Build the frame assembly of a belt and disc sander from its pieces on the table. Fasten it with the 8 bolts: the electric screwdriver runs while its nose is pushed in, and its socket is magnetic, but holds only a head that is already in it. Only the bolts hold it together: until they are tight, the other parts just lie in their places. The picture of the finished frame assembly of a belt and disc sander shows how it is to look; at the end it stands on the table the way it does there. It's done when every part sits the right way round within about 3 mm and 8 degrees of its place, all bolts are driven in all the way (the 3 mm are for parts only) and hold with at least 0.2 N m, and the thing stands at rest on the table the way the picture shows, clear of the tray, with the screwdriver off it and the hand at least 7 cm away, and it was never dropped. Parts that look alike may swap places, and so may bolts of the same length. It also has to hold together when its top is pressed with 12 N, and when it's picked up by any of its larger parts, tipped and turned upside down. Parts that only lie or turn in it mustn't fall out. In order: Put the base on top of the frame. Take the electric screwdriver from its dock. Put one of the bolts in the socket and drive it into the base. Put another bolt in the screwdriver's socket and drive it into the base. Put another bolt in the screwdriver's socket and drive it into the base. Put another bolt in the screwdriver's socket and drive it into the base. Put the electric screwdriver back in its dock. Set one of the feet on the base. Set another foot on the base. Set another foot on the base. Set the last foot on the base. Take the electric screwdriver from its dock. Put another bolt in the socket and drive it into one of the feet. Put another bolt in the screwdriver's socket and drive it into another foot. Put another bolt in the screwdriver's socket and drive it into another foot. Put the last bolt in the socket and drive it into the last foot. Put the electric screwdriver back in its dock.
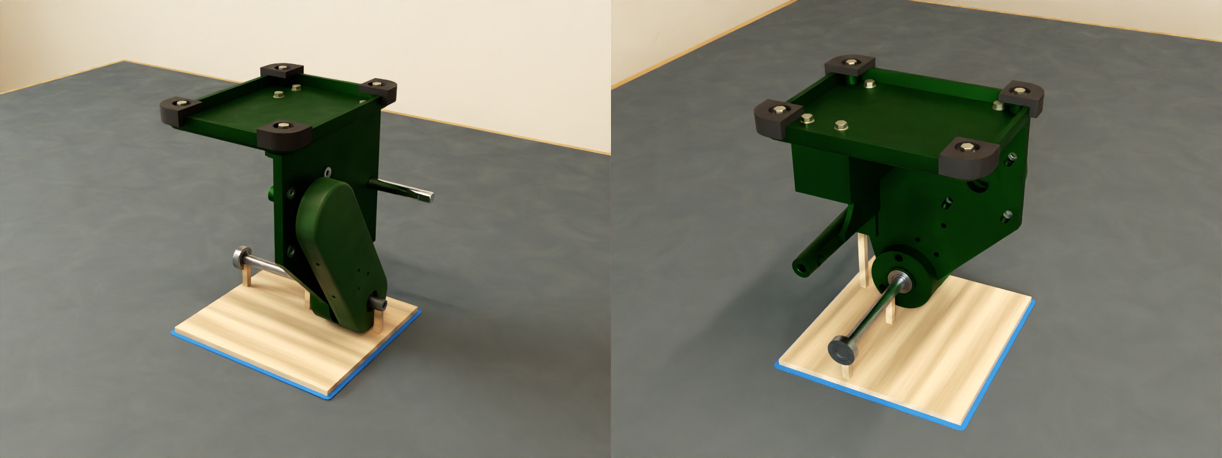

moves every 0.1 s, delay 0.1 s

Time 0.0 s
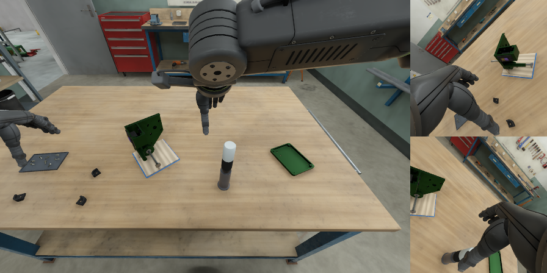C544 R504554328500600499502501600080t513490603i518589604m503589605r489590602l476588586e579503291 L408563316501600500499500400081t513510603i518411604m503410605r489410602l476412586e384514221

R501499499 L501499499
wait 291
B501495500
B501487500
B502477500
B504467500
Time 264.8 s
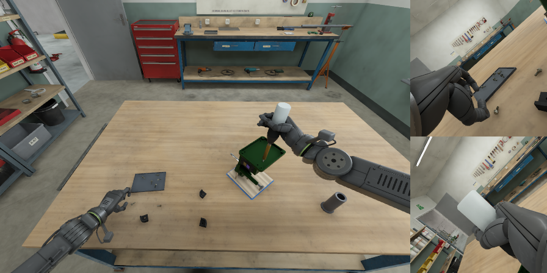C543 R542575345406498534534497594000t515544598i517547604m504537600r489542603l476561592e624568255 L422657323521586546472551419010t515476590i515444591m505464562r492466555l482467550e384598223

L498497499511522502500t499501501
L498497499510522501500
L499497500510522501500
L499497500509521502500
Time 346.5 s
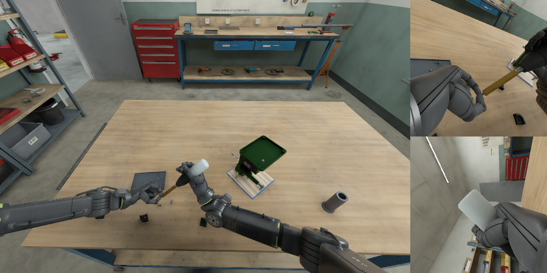C544 R479609328435424496489504599000t514544598i517547605m504536600r490542604l476555593e568619273 L455647320586547481493473404000t515466590i516454591m506462554r491464548l481465544e376574266

hold
hold
hold
hold
hold
hold
Lt501496498
hold
Rt509528477l501499500
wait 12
L502499498i500503498
Lt500498499i500502499
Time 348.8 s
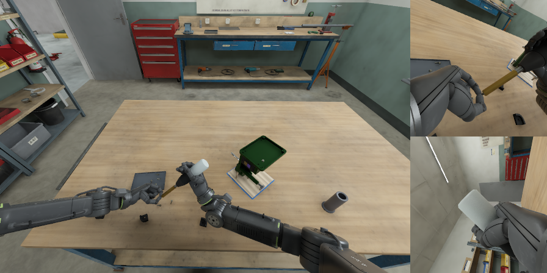C544 R479609328435424496489504599000t515544598i517547605m504536600r490542604l476555593e568619273 L455647320586547481493473404000t515466590i516454591m506462554r491464548l481465544e376574266

L502498499t500501500i500499500
hold
Rr499500500
Lt500501500i500499500
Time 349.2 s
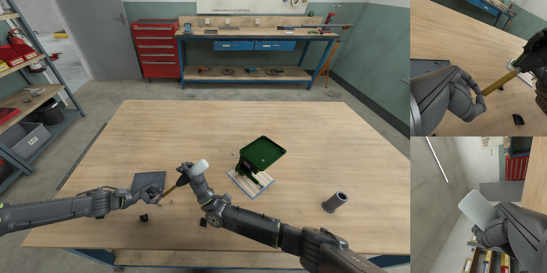C544 R479609328435424496489504599000t515544598i517547605m504536600r489542604l476555593e568619273 L455647320586547481493473404000t515467590i516453591m506462554r491464548l481465544e376574266

L499499499t500501500
R502497499r500501500 L495499499t500506500i499495500m500500501r500500501l500500501
R503495500 L490499499t500506500i499495500m500501504r500502503l500500502
R509490502500501499500r501500500 L487500501501503501500m500500505l501502504
R515484505500502497500r501498499 L485500502503506501500i500498501m500500505r500501502l500501503
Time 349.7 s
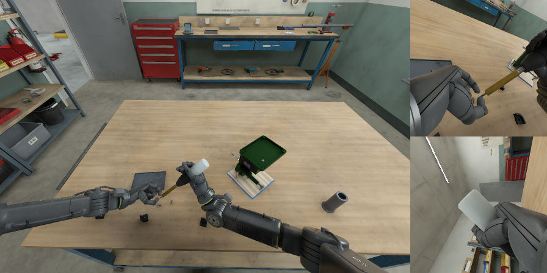C544 R480608328435424496489504599000t515544598i517547605m504536600r489543604l476555593e569619272 L452647320586547480492473404004t515473590i515448591m506463557r491466550l481465546e376572265

R523476510500503494500r501497499l500499500 L487499504505510502500m500500504r500500502l501502503
R529468515500504491500 L490498506506513503500t500501500m500501503l501501502
R534459520501506488500r500499500e540480502 L494498508508517504500r500500502l501501502
R536453522501507486500r499501501l501498500 L497499509510520504500
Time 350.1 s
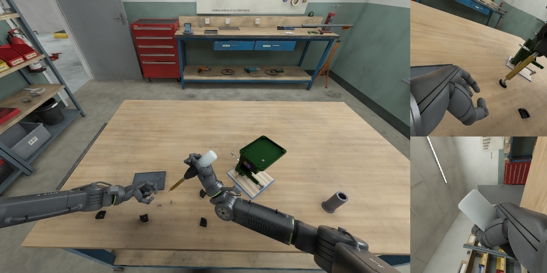C544 R488599333428430500494505600000t515544598i517547605m504536600r490541603l476555593e580614272 L448647322581551472480479404006t514474590i515448592m506464562r491466552l482467549e377570269

R539450524501507485500 L498499509510521504500m500500501r500500502l500500501
R540449525500508485500r500502501 L499499509510521504500l500500501
R542449525500508485500r500502500 L499499509511521505500r500500502
R542451525501508485500e528477497 L499499509511521505500
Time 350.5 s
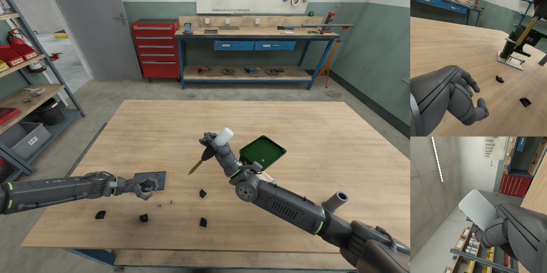C544 R500583342417444507504505600000t515544598i517547605m504536600r489544604l476554593e592607271 L447647325570558459457489410006t514474590i515448592m506464562r491466554l482467550e380569275

R543454526501508484500r500498499 L499499509511521505500
R544458527501508484500t508527478r502491496 L499499509510521504500
R545465529500508483500 L499499509510521504500
R547475530500509482500r501496498 L499499509511522504500
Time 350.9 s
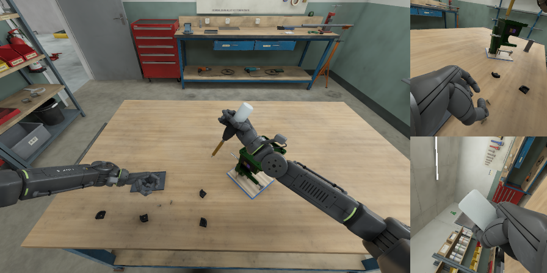C544 R513571351410458513513503599000t515544598i517547605m504536600r490539602l476554593e599601270 L446647328558566452439496421006t514474590i515448592m506464562r491466555l482467550e384569280

R551486532500510481500i499470482r499501500l501498499 L499499509511522505500
R556495534501511480500r499502501 L499499508511521505500
R555501534500511480500 L499499507511521505500
R551504532500510481500t508528477l500501500 L499499507511521505500
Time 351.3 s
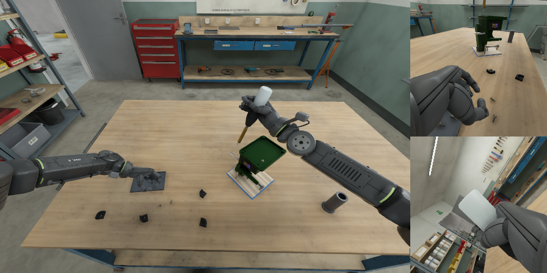C544 R531568364405481525525498597000t515544598i517547605m504536600r490540602l477552592e610584271 L445648332539576449419502441006t514474590i515448592m506464562r491466555l482467550e390569288

R542507527500508484500 L499500508512520505500
R532511522500506487500 L499502509512519505500
R521513514500505491500 L498505510514517505500
R511513507r500501500 L496508511516516505500
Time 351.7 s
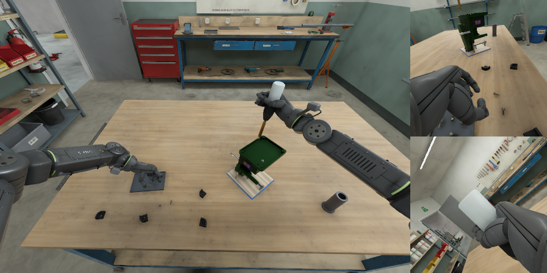C544 R543572373405496532532493594000t515544598i517547605m504536600r489540602l476554592e610583271 L444649335523585453408504461006t514474590i515448592m506464562r491466555l482467550e394569292

R505510502t509528477 L495511512519514506500
L494512513520513506500
Rr500498499l501500500 L494514513520512506500
L494514514520512506500
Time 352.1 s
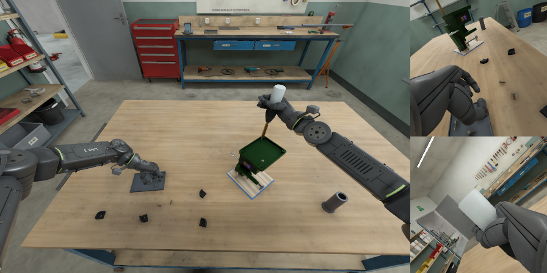C544 R544575373406498533533492594000t515545598i517547605m504536600r489541602l476554592e609586270 L442653340511595470403504477006t514474590i515448592m506464562r491466555l482467550e396569293

Rr500499500 L495514513520512506500
R500499499500500499500 L496513513519511505500
Rr500501501 L496512512517510504500
L495511510515508504500
